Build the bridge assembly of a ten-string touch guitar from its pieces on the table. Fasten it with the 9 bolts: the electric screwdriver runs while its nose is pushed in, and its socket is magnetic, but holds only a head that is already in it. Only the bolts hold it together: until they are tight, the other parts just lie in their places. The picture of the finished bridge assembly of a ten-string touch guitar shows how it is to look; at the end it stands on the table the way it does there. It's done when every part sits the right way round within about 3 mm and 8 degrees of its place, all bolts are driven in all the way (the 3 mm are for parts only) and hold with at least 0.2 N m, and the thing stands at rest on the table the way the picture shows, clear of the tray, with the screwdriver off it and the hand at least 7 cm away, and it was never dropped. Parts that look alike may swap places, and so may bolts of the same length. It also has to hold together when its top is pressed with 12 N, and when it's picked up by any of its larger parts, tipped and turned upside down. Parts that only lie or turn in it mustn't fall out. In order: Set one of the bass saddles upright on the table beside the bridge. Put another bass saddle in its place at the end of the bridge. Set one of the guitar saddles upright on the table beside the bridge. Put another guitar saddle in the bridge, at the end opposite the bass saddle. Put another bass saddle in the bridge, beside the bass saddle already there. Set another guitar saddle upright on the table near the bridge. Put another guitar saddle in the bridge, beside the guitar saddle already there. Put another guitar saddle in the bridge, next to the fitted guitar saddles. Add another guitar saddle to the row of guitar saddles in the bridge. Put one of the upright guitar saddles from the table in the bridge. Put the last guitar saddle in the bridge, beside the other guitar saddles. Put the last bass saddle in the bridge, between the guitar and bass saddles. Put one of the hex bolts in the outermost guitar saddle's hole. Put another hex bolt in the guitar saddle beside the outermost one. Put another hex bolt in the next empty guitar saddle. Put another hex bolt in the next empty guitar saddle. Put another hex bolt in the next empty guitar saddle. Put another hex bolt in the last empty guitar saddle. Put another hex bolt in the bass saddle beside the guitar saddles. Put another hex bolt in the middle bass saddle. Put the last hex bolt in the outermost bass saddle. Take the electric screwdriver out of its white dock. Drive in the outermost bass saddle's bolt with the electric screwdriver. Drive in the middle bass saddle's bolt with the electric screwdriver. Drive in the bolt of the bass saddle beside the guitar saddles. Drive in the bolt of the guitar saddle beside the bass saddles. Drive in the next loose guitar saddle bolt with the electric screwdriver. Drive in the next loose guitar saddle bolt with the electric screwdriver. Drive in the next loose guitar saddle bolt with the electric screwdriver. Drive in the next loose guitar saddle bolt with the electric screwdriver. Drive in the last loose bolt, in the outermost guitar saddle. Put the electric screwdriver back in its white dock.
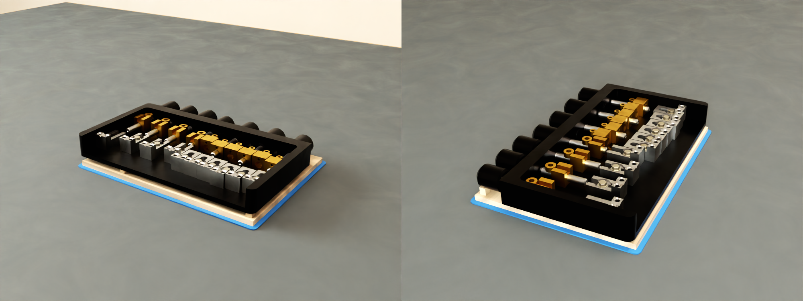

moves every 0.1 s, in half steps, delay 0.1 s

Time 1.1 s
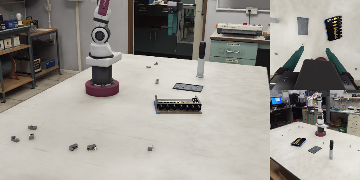C520 R547560617501600500466500406080

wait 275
R499496502
R500482508499496502500
R499468518501490504500
R496462541501476511500
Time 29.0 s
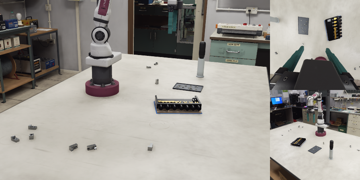C520 R546558619500600499468499405080

R489466564501464517500
R481482582499454523500
R475504591501448525500
R470532585501450523500
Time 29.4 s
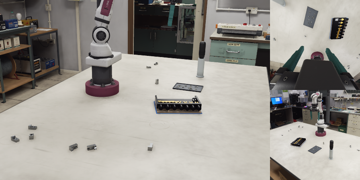C520 R544552633487599497496496400080

R468556572500456521500
R472576556501464517500
R478588544502472515500
R482594532501480511500
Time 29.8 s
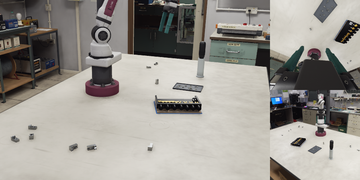C520 R538565647475596490527497404080

R484596524502484507500
R488598519503488505500
R493600515501490504500
R497602511501492502500
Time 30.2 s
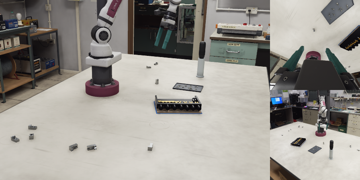C520 R535586652470595487538499407080

R495602509502494501500
R494598506500496500500
R496590505500498500500
R499578504
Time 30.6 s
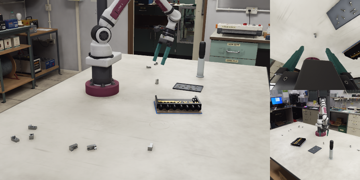C520 R534607654469594485542499409080

R499570502
R500560500
R500546500
R501524498
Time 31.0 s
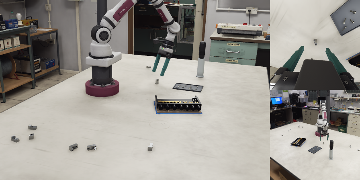C520 R534622654468594485542500409080

hold
R500500500
hold
hold
hold
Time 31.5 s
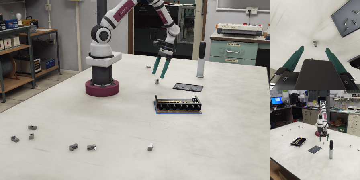C520 R534624654469594486542500409080

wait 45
R500494500499502498500
R500486500494508492500
R500484500486518485500
R500486500482526478496
R498490499479532473500
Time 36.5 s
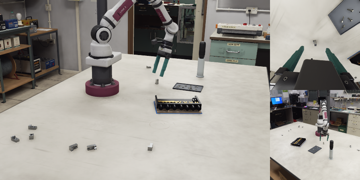C520 R534621654474595483535493407080

R500494500478536468480
R500496500479538465500
R500496500480536463464
R502498501482536463500
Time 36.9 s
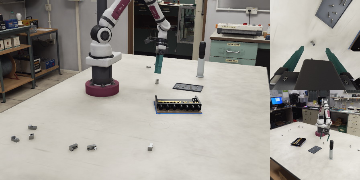C520 R534620654491596473506473404080

R502500501486536464460
R501500498488534463500
R500500500489534461487
R500504500489534459500
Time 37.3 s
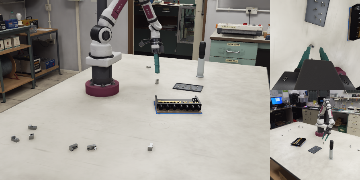C520 R534619654508592462473465410029

R500506500492534458500
R498506499494534457500
R498508499496532457500
R499512498498528458500
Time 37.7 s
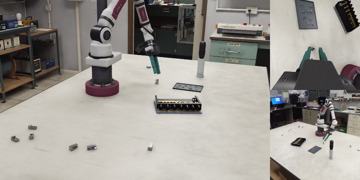C520 R534620654525584452442473423027

R500516500500526460500
R500520500500522466500
R502524501500516473500
R499526502502512480500
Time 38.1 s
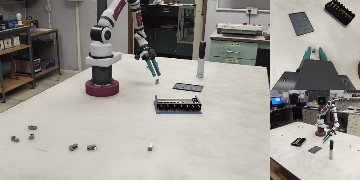C520 R533624654538574445424492436027

R498524501502506488500
R500516500
R500508500500500500500
hold
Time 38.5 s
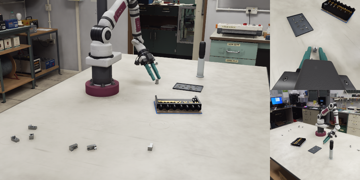C520 R533629654543570443420500440027

hold
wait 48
R500506500
R501518498
R502524494500498500500
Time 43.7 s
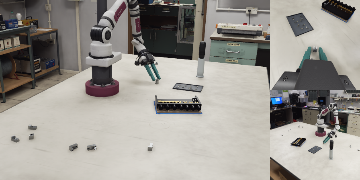C520 R533629654542571443420500440027

R501518496
hold
hold
hold
